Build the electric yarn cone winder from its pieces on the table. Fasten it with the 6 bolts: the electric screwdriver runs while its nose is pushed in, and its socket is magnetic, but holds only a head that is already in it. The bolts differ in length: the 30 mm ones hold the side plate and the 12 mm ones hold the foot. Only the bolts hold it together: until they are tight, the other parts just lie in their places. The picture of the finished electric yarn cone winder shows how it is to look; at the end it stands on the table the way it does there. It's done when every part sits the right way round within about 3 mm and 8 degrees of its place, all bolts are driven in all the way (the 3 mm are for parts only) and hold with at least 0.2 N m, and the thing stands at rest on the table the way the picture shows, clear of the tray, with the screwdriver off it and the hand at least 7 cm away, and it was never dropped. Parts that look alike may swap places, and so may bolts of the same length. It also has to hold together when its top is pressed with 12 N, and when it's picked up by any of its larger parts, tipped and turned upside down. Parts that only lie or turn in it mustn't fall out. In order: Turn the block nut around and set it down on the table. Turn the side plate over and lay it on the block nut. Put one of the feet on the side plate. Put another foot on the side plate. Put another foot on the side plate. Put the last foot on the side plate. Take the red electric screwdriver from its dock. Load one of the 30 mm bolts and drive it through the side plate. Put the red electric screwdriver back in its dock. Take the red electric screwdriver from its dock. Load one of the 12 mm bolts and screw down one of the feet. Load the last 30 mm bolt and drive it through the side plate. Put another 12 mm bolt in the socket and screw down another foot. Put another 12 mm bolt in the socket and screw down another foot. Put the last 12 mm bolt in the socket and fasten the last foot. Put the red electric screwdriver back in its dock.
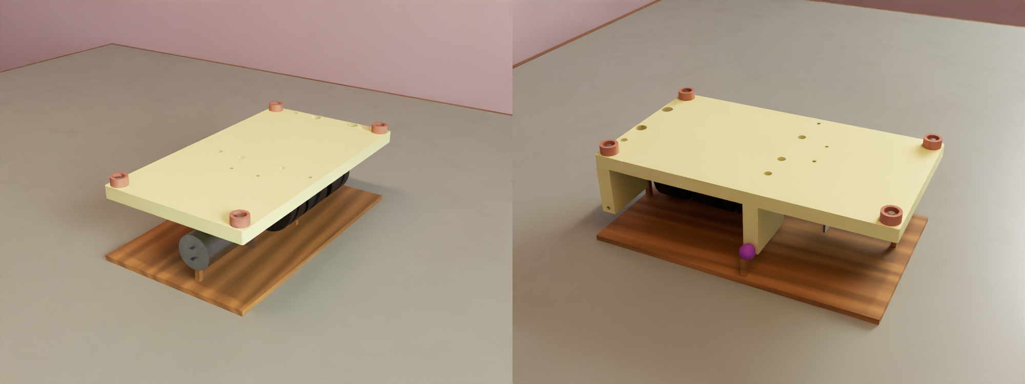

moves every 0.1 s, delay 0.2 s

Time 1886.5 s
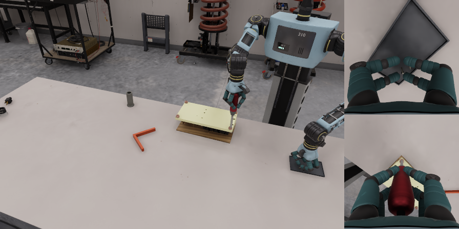C536 R573669505505600496409503458006t519488630i519511629m481507628r481492628e589639578 L656731460509599505542501409005t519510609i519490609m481489610r481511609e711642492

Ri504481489m505492496r504513493 L501506504503488494500
Ri504481489m505492496r504513493 L501507503502492496500
Ri504481489m505492496r504513493 L501507502
Ri504481489m505491496r504513493 L501505502
Ri504481489m505491496r504513493
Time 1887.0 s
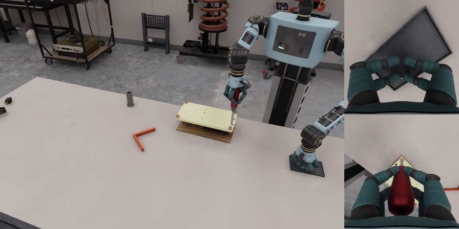C536 R573666504505600496409503458006t519488630i519511629m481507628r481492628e589637577 L656733461516598511555500417005t519510609i519490609m481489609r481511609e705644493

Ri504481489m505491496r504513493
Ri504481489m505491496r504513493 L501502502500500499500
Ri504481489m505491496r504513493
Ri504481489m505491496r504513493
Ri504481489m505491496r504513493
Ri504481489m505491496r504513493
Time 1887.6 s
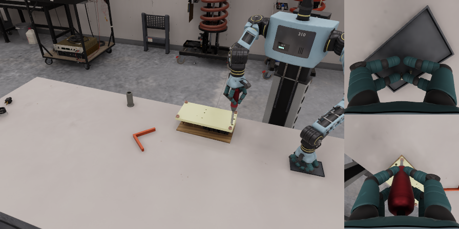C536 R573666505505600495409503458006t519488630i519511629m481507628r481492628e589637577 L656733461516598510556500417005t519510609i519490609m481490609r481510609e705645494

Ri504481490m505491496r504513493 Lr500501502
Ri504481490m505491496r504513493 Lm500499502
Ri504481490m505491496r504513493
Ri504481490m505491496r504513493
Ri504481490m505491496r504513493 Lm500498502
Ri504481490m505491496r504513493
Ri504481490m505491496r504513493
Ri504481490m505491496r504513493 Lr500501503
Ri504481490m505491496r504513493 Lm500498503
Ri504481490m505491496r504513493 Lr500502503
Ri504481490m505491496r504513493
Ri504481490m505491496r504513493
Ri504481490m505491496r504513493
Ri504481490m505491496r505513493
Ri504481490m505491496r505513493
Ri504481490m505491496r505513493 Lr500503503
Ri504481490m505491496r505513493
Ri504481490m505491496r505513493
Ri504481490m505491496r505513493 Lm500497503
Ri504481490m505491496r505513493 Lt500495500i500505500m500504501r500496501
Ri504481490m505491496r505513493
Ri504481490m505491496r505513493 L501503502t500495500i500505500m500505500r500495500
Ri504481490m505491496r505513493 Lt500499500i500501499m500501500r500499500
Ri504481490m505491496r505513493 Lt500498498i500504497m500503498r500497498
Ri504481490m505491496r505513493 Lt500497497i500505496m500503498r500497498
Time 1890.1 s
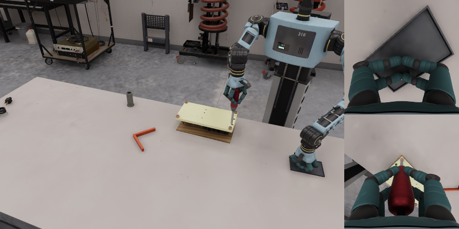C536 R573666505505600495409503458006t519488630i519511629m481507628r481492628e589637577 L656733462516598510556500417000t519506610i519493610m481494608r481506608e705645494

Ri504481490m505491496r505513493 Lt500497498
Ri504481490m505491496r505513493
Ri504481490m505491496r505513493
Ri504481490m505491496r505513493 L501500502
Ri504481490m505491496r505513493
Ri504481490m505491495r505513493 L501499502
Ri504481490m505491495r505513493 L500498503
Ri504481490m505491495r505513493 L498498505
Ri504481490m505491496r505513493 L497499506m500502499r500498499
Ri504481490m505491496r505513493 Lt500501499i500501499m500499500r500501500
